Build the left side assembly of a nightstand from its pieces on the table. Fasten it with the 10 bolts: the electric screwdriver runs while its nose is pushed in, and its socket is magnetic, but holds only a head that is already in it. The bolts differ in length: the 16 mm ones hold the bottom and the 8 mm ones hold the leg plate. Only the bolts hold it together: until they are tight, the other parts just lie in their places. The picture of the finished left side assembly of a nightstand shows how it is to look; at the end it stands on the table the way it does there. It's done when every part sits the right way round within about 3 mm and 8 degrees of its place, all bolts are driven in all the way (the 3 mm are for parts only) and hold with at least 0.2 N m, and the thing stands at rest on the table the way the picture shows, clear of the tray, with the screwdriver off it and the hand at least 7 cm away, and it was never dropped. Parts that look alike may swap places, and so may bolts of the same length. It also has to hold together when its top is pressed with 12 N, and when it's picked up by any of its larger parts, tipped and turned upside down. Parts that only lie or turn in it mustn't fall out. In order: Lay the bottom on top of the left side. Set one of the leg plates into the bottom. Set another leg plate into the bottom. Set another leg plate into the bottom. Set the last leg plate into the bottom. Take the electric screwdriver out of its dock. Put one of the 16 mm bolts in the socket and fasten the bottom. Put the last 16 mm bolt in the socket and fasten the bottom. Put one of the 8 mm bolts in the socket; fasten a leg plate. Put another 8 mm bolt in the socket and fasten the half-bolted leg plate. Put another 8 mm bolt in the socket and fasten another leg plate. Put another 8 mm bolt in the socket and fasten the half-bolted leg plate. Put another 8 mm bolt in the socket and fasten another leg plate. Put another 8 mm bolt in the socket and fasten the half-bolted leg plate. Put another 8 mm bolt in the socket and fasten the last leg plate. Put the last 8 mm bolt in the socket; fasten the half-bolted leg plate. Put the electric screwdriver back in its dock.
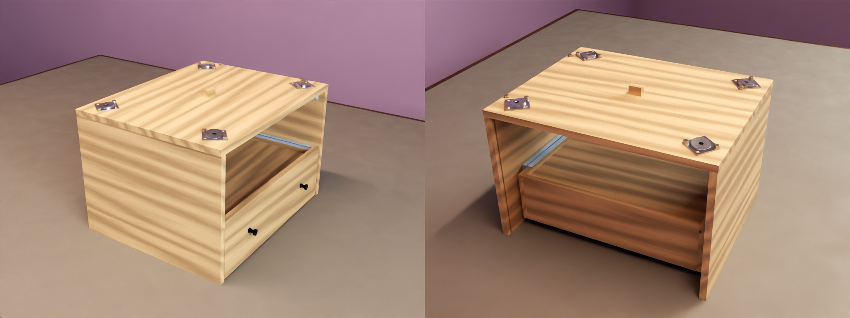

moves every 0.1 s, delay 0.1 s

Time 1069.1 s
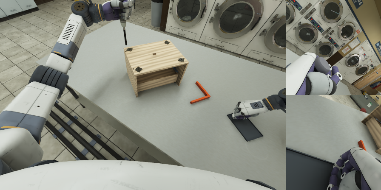C553 R631644319493600500400493505000t518540605i520554607m507544564r490543557l478542552e641567249 L494543395590501456456505410000t534435602i520460566m506461566r491466562l478467559e421574320

R500492500
R500494500
R500496500 Lm499493491
R500497500
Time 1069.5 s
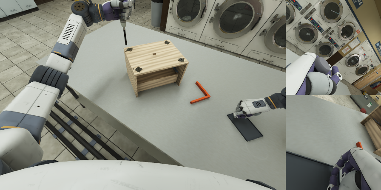C553 R631641318493600500400493505000t518540605i519553607m507544564r490543557l478542552e641566248 L494543395590501456456505410000t534435602i520460566m506461566r491466561l478467558e421574320

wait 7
Lm500493491
Ll501492490
hold
Lr498491492
hold
Lm501493491
hold
hold
Lr499490492
hold
Lt500498499
Lm500493491
Lr500490493
hold
hold
Lm499494491
Lr499491492l500493491
hold
Lt499498498
hold
hold
hold
hold
hold
Lm500493491
hold
hold
Lt500498499
Lr498491492
hold
hold
Lt499498499m501493491
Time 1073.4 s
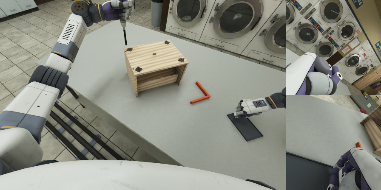C553 R631641318493600500400493505000t518540605i519553607m507544564r490543557l478542552e641566248 L494543395590501456456505410000t535435602i520460566m505461566r490466561l478467558e421574320

hold
hold
Lr500490492
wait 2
R500498500 L501499498
R499492500 L503497495500501500500m500493491
R494484501502498501500 L505494492500502499500
R482478504505494504500 L507492488500504499500
R471475506508491506500 L509490484499505499500m499493491
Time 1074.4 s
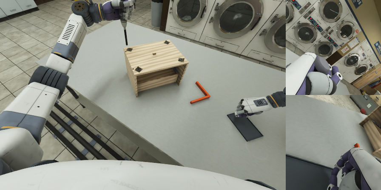C553 R630638319493600501400493504000t518540605i519553607m507544564r490543557l478542552e642564247 L495542393589500455455505411000t534435602i520460566m506461566r491466561l478467558e421575319

R462474508510488507500 L511488481499506498500
R458473509512487508500 L513487478499506497500
R458472509512487509500t501503499 L515485476499507497500
R457471509512487509500 L516484473499507497500
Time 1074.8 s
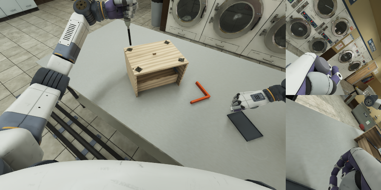C553 R615627322483598513402484486000t518540605i519553607m507544564r490543557l478542552e642563246 L500537385585496448448506415000t534435602i520460566m505461566r491466561l478467558e421576319

R458472510511487509500e499500508 L516484473499508497500r499490493
R458473510511487509500t501504498 L516484473499508497500
R458473510511487509500 L516483474499508497500e503501500
R457473510512486509500i501496498 L516483473499507497500l501492490
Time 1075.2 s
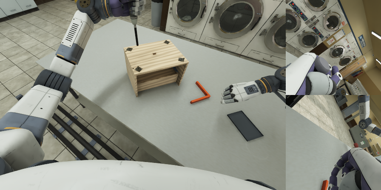C553 R596614327467591524409477465000t518540606i519553607m507544564r490543557l478542552e642562249 L506530374579491439439507421000t534435602i520460566m505461566r491465562l478467558e423578319

R457473510512487509500 L516484473499507497500
R458473510511487509500 L516484474499508497500m500493491
R458473510511487509500 L516483474499508497500r498491492
R458473511512487508500 L517483474499508497500
